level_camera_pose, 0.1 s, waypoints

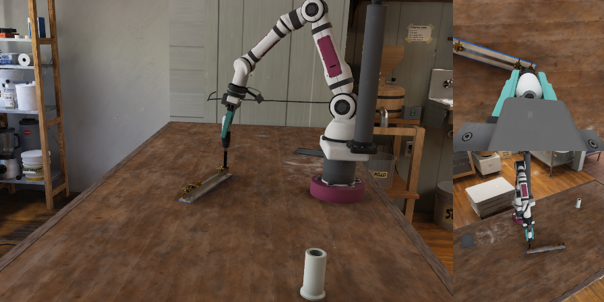R 3 310 1438, -24 97 7, 22 -1 98, 30. Camera 470, 1 25 97, 100 -2 0
R501577609476597507522499598030

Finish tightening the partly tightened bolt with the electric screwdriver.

R501577610476597507522499598020
